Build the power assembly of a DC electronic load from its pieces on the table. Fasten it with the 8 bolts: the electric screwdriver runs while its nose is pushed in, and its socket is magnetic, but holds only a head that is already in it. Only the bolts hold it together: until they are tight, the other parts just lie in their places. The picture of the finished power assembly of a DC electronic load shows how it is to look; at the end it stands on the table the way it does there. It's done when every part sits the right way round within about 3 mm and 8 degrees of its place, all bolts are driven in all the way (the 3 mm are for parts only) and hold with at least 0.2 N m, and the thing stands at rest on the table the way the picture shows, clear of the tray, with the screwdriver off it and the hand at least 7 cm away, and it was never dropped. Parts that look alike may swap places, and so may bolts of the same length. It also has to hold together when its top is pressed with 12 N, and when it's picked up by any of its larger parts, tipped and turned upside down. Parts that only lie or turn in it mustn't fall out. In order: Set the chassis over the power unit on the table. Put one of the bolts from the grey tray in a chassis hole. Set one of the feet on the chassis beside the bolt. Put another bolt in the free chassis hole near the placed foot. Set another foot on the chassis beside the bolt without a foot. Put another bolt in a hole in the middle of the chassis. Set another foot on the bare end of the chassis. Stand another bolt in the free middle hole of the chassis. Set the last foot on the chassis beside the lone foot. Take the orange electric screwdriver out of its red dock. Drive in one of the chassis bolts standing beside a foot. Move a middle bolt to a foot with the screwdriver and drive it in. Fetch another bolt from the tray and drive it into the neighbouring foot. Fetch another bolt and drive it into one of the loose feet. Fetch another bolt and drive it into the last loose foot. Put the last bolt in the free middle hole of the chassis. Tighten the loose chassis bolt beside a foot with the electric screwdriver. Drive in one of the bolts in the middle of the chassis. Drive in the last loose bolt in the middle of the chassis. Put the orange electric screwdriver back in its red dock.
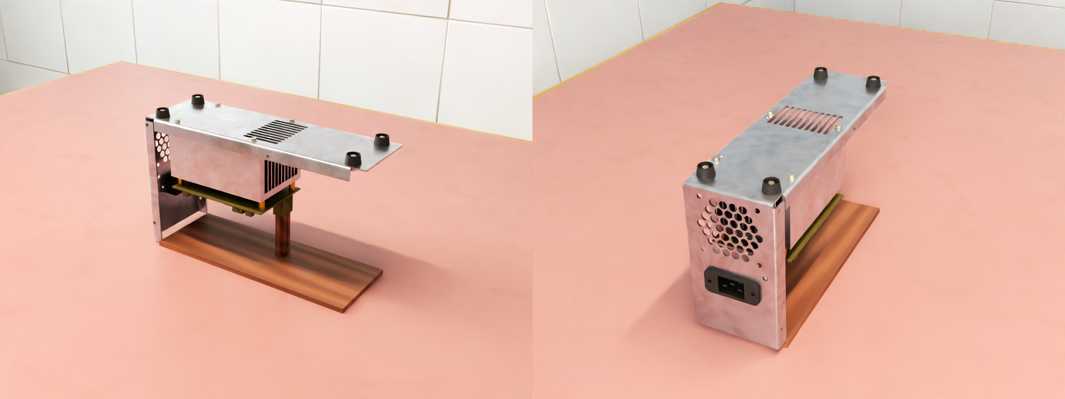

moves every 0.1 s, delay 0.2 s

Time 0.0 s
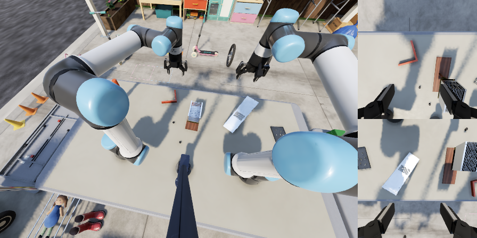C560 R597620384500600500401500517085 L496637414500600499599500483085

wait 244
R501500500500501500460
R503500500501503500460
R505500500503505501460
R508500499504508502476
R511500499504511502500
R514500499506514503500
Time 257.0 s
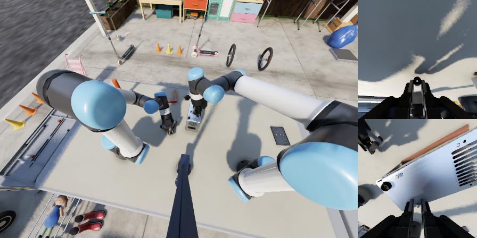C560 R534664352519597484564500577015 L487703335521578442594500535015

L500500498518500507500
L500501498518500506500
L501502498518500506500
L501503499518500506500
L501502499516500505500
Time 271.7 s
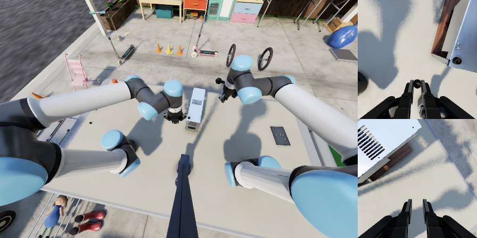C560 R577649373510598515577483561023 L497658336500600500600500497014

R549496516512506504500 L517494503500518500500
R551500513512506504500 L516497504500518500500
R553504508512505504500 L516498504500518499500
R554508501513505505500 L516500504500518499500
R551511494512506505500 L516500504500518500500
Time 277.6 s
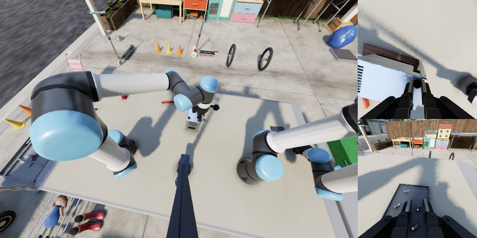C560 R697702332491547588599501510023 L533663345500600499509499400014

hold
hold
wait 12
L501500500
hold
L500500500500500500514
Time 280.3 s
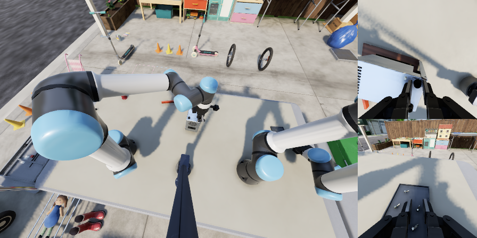C560 R697702333491547588599501510023 L533664345500600499509499400022

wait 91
R500498500 L500499500
R500493500 L500494500
R498487499500501500500 L500488500
R493483500500505500500 L500487500
R488485502500507500500 L500489500
R489499503500506500500 L500494500
R493513502500505500500
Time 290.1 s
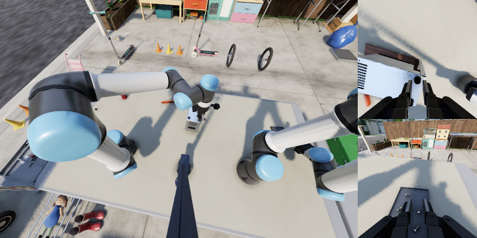C560 R695697332494547588600501507023 L533660345500600500509500400022

R497517502
R499514501
R499507500
hold
hold
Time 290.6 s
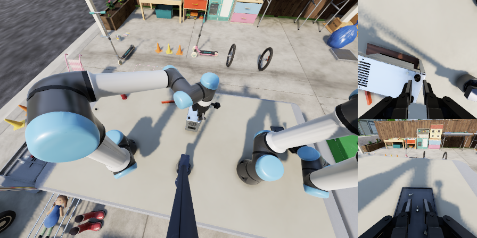C560 R692701333500547588600501500023 L533658345500600499509500400022

hold
hold
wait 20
R500501500500500500490
R500503501500501500500
R499505502
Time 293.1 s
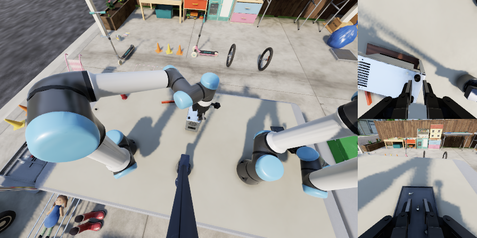C560 R692701333500547588600501500023 L533658345500600499509499400022

R498505501
R499504500
R499504500
R499504501
R499503500
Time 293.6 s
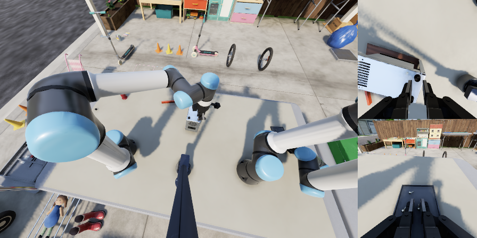C560 R692704334501547588600501499013 L533658345500600499509499400022

R499503500
R500503500
R500500500
hold
hold
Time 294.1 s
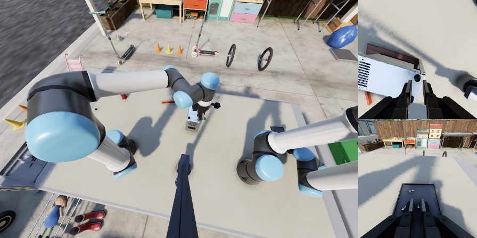C560 R691705334501547588600500499013 L533658345500600499509499400022

hold
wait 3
R499501500
hold
hold
hold
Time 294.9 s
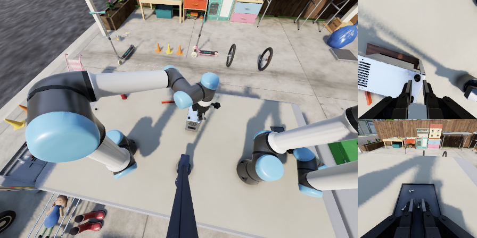C560 R691705334501547588600500499013 L533658345500600499509499400022

hold
hold
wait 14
R500501500500500500494
R500501500500500500494
R500501500500500500494
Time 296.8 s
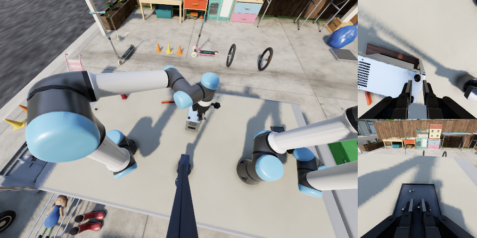C560 R691705334501547588600500499013 L533658345500600499509499400022

hold
hold
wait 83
R499500500 L499500501500500500528
R500494501 L493500503
R500486502 L486499505
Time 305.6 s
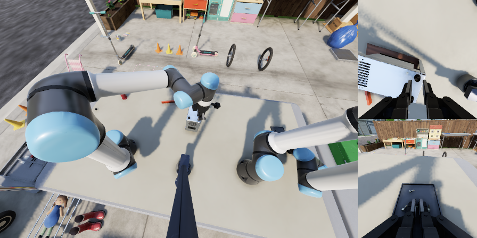C560 R691705334501547588600500499007 L533658345500600499509499400022

R498477504499500500500 L477499508500499500500
R494471508498500500500 L470499512
R488466516497499499500 L462500516500498500500
R483463524496498499500 L455500519
R480462528496498499500 L453500520500498501500
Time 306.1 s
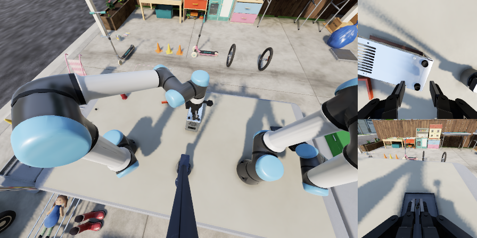C560 R689694336502549587600500498007 L522658349500600499510499400050

R478460530496498499500 L451500520500498501500
R478461529496498499500 L450500520500498501500
R477460529496498498500 L448500520501498501500
R475461529495498498500 L448499519501498501500
R472462529495498498500 L448498519500498501500
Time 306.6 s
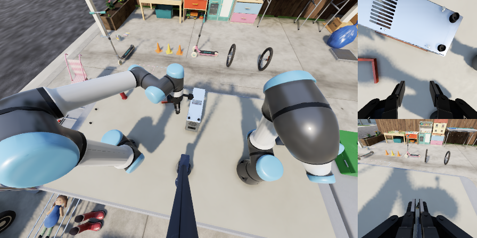C560 R677671353500557582600497502007 L492658361501600499514499401050

R468465529494497498500 L449499520500498501500
R465469528493497498500 L450500521500498501500
R463473528492497498500 L449500520500498501500
R462479527491496498500 L449500518500498501500
R457483524491495497500 L448502517501498501500
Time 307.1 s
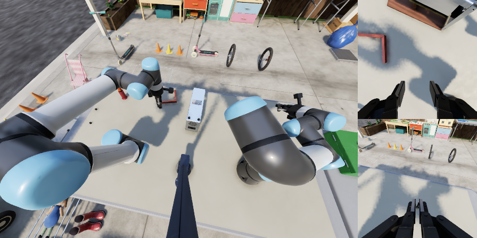C560 R661655367499566575600494507007 L468658370501600499517499402050

R453488521490495497500 L447504515501498502500
R451492519489495498500 L447505511500498502500
R450495519489494498500 L448506508500498501500
R447498518489494498500 L447507506500498501500
R447500516489494498500 L447507503500498501500
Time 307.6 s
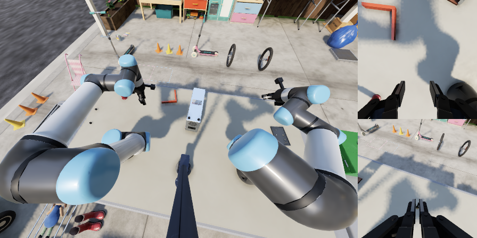C560 R636647379496579561598492517007 L439660377501600499521499402050

R447500515489494499500 L446507500500498501500
R448501514489493499500 L447508497500498501500
R447501515488493499500 L446510495500498502500
R449500515489493500500 L448511493500498502500
R448499515489493500500 L447513491500498501500
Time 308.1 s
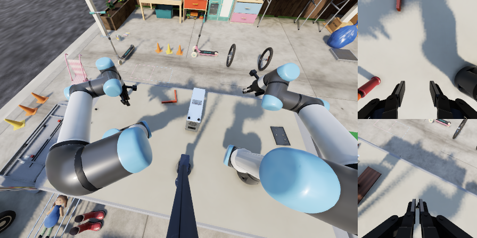C560 R608648387494591542595493530007 L411664377502600499524499403050

R448499516489493500500 L447514489500498501500
R447499516488493501500 L448515487500498501500
R448500516488493501500 L449515487500498501500
R448501516489493501500 L449516488500498501500
R448502516489493502500 L450516489500498501500
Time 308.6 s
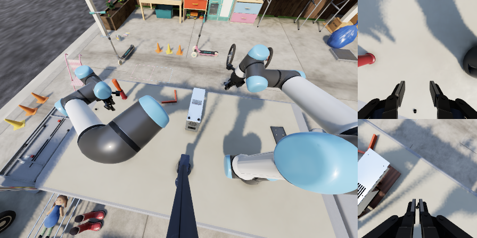C560 R579647395491598520591500542007 L383672371502600500528499404050

R447502513489493503500 L450515488500498501500
R446502508489492503500 L449514488500498502500
R447502498489492503500 L448514489500498502500
R448505489488493503500 L447514489499498501500
R453508477489494503500 L448513489
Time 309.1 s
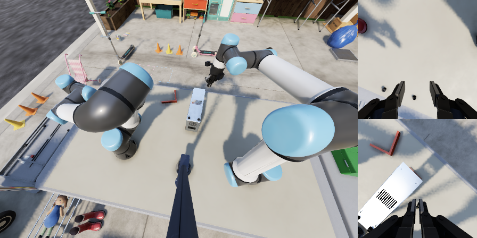C560 R547648401487599496583513554007 L353681364501600500531500405050

R459510470490494504500 L452512489500498501500
R464509468492494504500 L458513490
R471510472493495503500 L466515493
R481514480495497502500 L479520497500499502500
R490519487496499502500 L490524499
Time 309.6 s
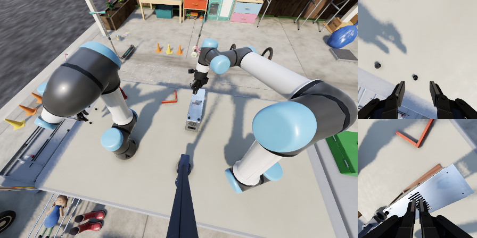C560 R527652387485597479576525560007 L331687358502600500534499406050

R497518494 L497520500
R499514498 L499515501
R500507500 L500507501
R501502500
L500500500
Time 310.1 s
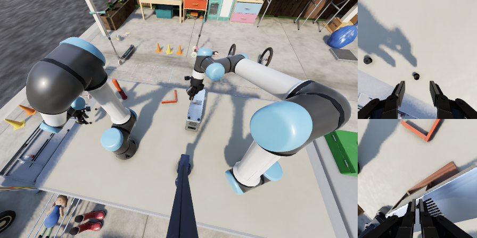C560 R523661382484595474575529560007 L327697358501600500535500406050

hold
hold
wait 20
R500502501
R500504501
R500505500
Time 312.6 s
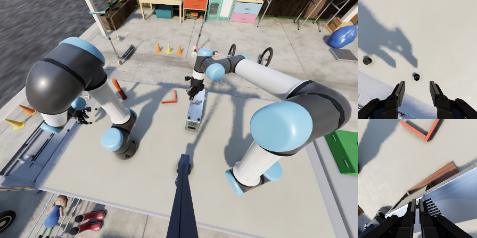C560 R523661382483595474575529560007 L327697358500600500535500406050

R499504500
R499503501
R500500500
hold
hold
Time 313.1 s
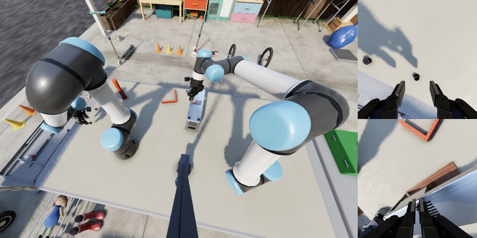C560 R523663383483595474575529560007 L327697358500600500535500406050

hold
hold
hold
hold
hold
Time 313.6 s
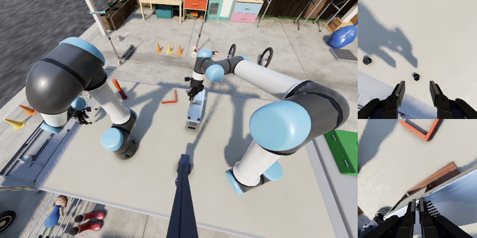C560 R523663383483595474575529560007 L327697358500600500535500406050

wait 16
R500501500
hold
R499502500
hold
R499501499
hold
R500501499
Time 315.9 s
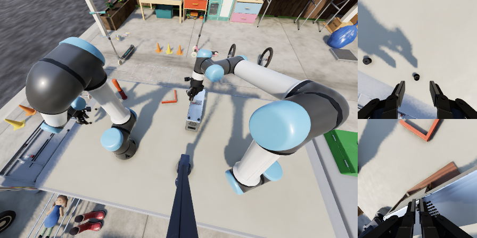C560 R523663383483595474575529560007 L327697358500600500535500406050

R501501499
R502501499
hold
R501501501
hold
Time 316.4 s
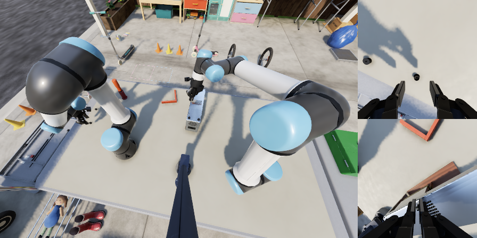C560 R523663382483595474575529560007 L327697358500600500535500406050

R500501502
hold
R499501501
R498501500
R498501499
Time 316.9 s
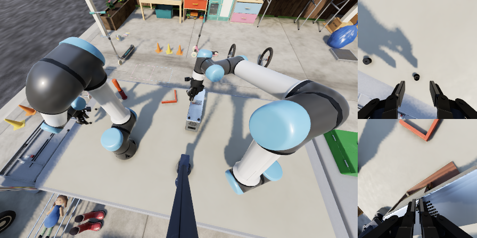C560 R523663383483595474575529560007 L327697358500600500535500406050

hold
R500501499
R501501499
hold
hold
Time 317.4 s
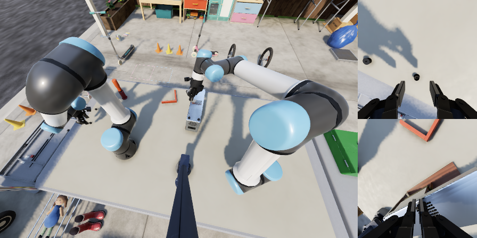C560 R523663383483595474575529560006 L327697358500600500535500406050

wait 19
R500500499500500500508
hold
hold
hold
hold
hold
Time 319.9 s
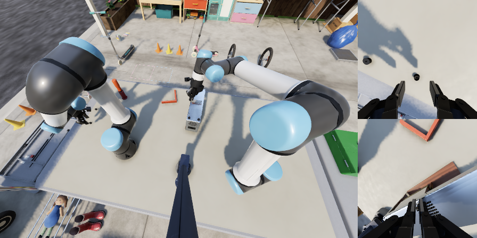C560 R523663382483595474575529560006 L327697358500600500535500406050

hold
hold
hold
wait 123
R500500500500500500526
R501497500
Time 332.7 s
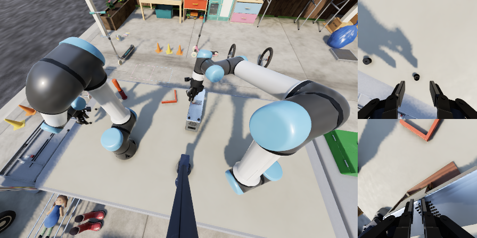C560 R523663382483595474575529560015 L327697358500600500535500406050

R501493501
R500490501
R500486501
R500487500
R500490500
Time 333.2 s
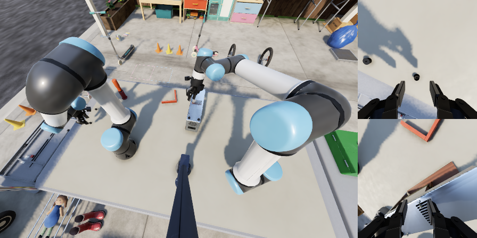C560 R523660383483595474575529560041 L327697358500600500535500406050

hold
hold
R500500500
hold
hold
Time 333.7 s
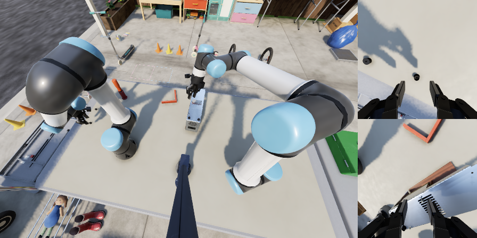C560 R523656383483595474575529560041 L327697358500600500535500406050

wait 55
R500500500500500500482
R500500500501499501500
R500500500503499502500
R501499499505499504500
R501499498506498507500
R501499498508498509500
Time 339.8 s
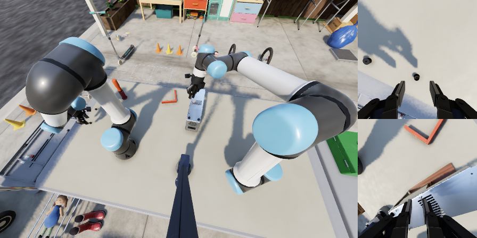C560 R523656383481596477574529561023 L327697358500600500535500406050

R502499498510497510500
R502498498512497512500
R503498498513497512500
R502498498514497512500
R502498498514497512500
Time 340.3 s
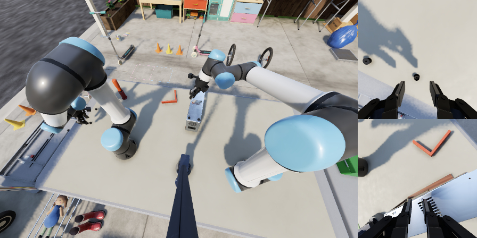C560 R524655381463593494563530571023 L327697358500600500535500406050

R502498498514497512500
R503498498514497512500
R503498498514497512500
R502498498514497511500
R502498498515498511500
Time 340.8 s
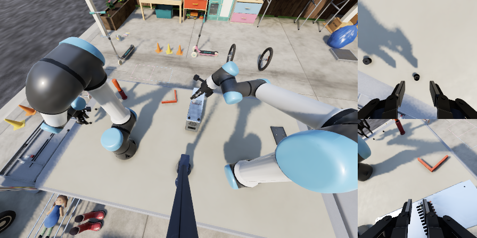C560 R525654381445582512554524581023 L327697358500600500535500406050

R502499498515498511500
R502499497514498511500
R502498498514498511500
R502499498514498510500
R502501499513499509500
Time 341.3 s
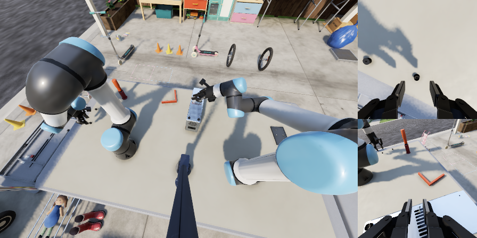C560 R526653379429564530547511588023 L327697358500600500535500406050

R502508499510499507500
R500517499506499505500
R499520500503500503500
R499518501
R500510501
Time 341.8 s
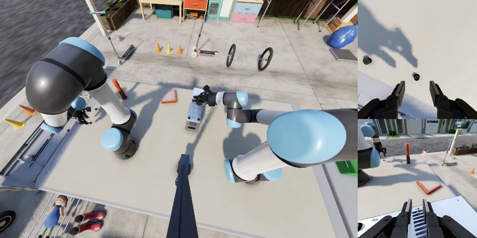C560 R527657378422548539544500590023 L327697358500600500535500406050

R500504501
hold
hold
hold
hold
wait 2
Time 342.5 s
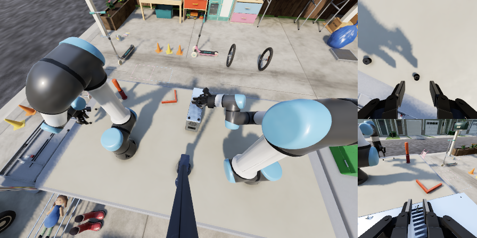C560 R527661379421548539545500589023 L327697358500600500535500406050

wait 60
R500501500500500500490
R500503500500499500500
R500505500
R500506500500499500500
R500505500
R500504501
R500503501
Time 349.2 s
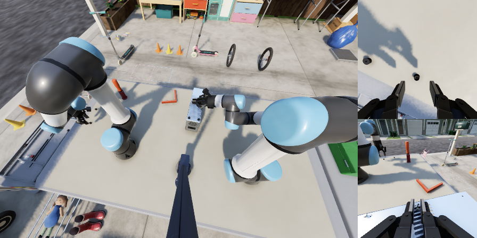C560 R527663379421548538543500590013 L327697358500600500535500406050

R500503500
R501503500
R500500500
hold
hold
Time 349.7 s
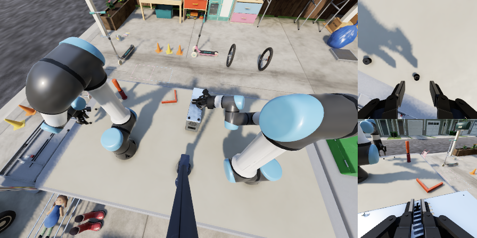C560 R527664379420547538543500590013 L327697358500600500535500406050

hold
hold
hold
hold
hold
R501501500
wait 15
R500501500500500500494
R500501500500500500494
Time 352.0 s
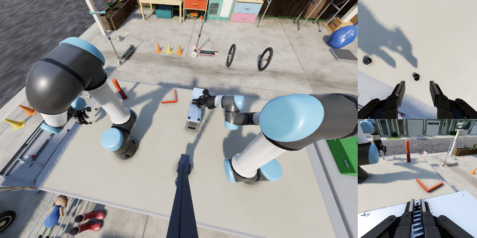C560 R527664379421547538543500590012 L327697358500600500535500406050

hold
hold
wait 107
R500497499
R499490499
R499483500501499498500
